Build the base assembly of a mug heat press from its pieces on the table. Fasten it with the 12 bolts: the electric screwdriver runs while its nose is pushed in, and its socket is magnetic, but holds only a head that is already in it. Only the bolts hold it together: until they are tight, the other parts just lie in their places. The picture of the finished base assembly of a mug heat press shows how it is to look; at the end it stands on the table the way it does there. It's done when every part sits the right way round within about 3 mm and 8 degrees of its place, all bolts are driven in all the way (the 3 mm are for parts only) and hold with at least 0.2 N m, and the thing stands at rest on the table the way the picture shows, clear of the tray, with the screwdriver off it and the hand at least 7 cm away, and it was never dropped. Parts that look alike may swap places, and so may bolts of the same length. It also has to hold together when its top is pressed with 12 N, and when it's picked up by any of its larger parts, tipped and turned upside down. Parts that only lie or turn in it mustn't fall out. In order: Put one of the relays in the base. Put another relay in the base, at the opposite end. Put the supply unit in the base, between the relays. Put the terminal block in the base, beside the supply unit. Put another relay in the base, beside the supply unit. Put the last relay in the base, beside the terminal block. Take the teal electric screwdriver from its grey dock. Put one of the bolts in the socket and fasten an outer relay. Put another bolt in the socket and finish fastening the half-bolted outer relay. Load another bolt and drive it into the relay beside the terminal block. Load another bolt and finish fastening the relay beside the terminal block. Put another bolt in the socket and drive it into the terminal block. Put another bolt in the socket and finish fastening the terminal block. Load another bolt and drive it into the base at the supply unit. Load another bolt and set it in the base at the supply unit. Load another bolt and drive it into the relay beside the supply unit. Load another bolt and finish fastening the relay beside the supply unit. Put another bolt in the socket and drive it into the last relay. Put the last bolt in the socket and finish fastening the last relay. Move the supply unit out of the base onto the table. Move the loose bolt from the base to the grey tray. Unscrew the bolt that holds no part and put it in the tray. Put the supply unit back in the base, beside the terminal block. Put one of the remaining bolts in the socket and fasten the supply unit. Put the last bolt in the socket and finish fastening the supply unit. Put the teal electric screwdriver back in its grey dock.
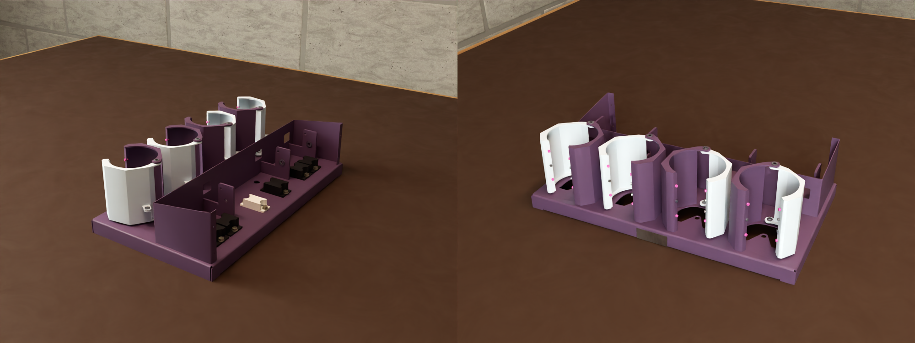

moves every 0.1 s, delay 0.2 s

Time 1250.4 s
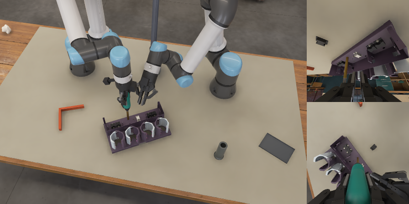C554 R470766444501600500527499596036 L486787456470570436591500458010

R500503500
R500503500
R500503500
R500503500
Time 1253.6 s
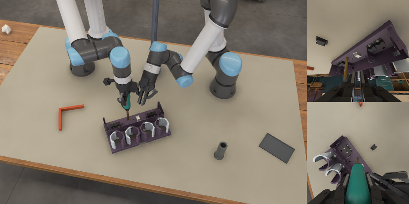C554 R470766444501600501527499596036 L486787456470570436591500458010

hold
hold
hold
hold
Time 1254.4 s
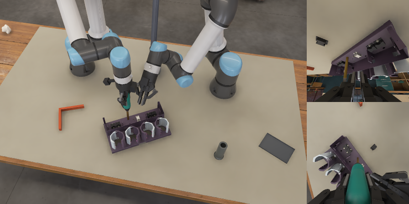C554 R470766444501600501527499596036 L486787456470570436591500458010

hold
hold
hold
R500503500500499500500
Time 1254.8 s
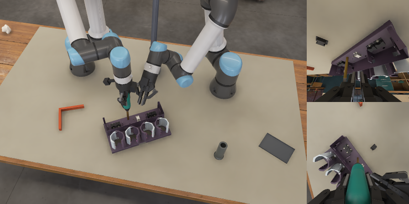C554 R470766444501600501527499596036 L486787456470570436591500458010

R500503501500497500500
R500503501500494500500
R500503501500491500500
R499503500500489500500
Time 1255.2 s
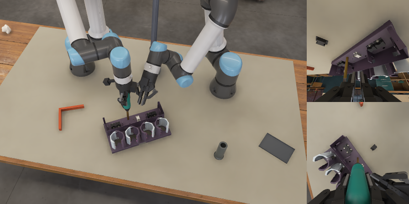C554 R470766444501600501525499597036 L486787456470570436591500458010

R499503500500488500500
R500503501500486500500
R500503501500486500500
R500503501500486500500
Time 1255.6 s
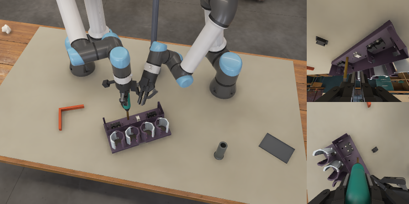C554 R470766444502600501510499599036 L486787456470570436591500458010

R500503500500486500500
R500503501500486500500
R500503501500487500500
R500503501500491500500
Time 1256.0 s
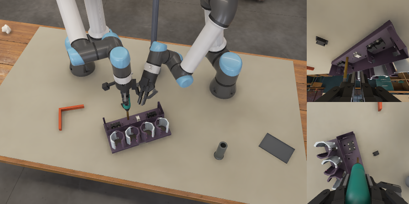C554 R470766445501600501489499599036 L486787456470570436591500458010

R500503500500495500500
hold
hold
hold
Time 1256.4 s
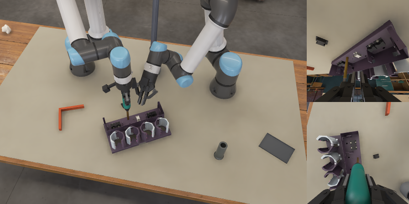C554 R470766445501600501476499597036 L486787456470570436591500458010

hold
hold
hold
hold
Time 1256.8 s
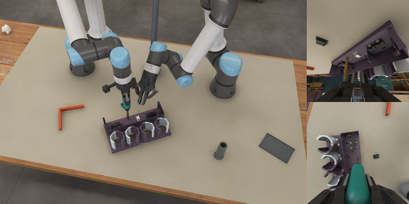C554 R470766445501600501475499597036 L486787456470570436591500458010

hold
hold
hold
hold
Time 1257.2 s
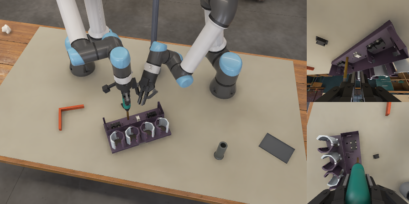C554 R470766445501600501475499597036 L486787456470570436591500458010

hold
hold
hold
hold
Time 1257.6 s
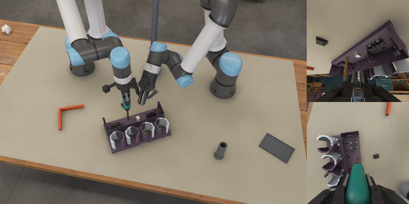C554 R470766445501600501475499597036 L486787456470570436591500458010

hold
hold
hold
hold
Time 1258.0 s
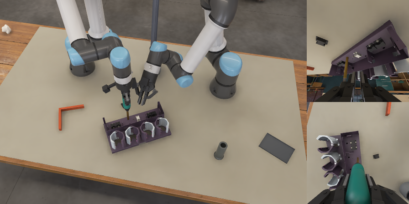C554 R470766445501600501475499597036 L486787456470570436591500458010

hold
hold
hold
hold
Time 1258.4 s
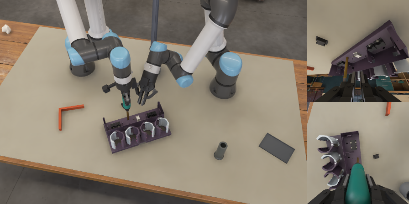C554 R470766445501600501475499597036 L486787456470570436591500458010

hold
hold
hold
hold
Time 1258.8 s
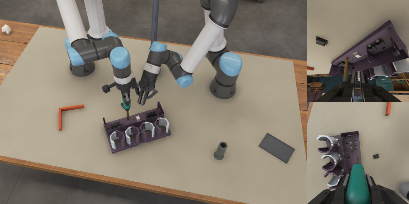C554 R470766445501600501475499597036 L486787456470570436591500458010

hold
hold
hold
hold
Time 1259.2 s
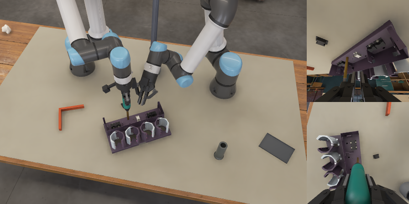C554 R470766445501600501475499597036 L486787456470570436591500458010

hold
hold
hold
R500501500
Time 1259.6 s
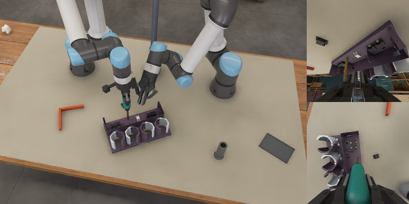C554 R470766445501600501475499597036 L486787456470570436591500458010

R500500500
R500499500
R500499500
R500498500
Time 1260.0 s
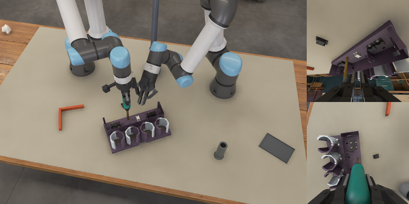C554 R470766445501600501475499597036 L486787456470570436591500458010

R500497500
R500496500
R500495500
R500495500
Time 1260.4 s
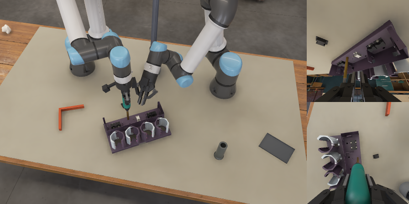C554 R470766445501600501475499597036 L486787456470570436591500458010

R500496500
R500497500
hold
hold
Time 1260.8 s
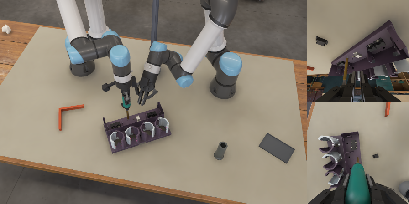C554 R470764445501600501475499597036 L486787456470570436591500458010

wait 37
R500497500
R500488500
R500478500
R499470500
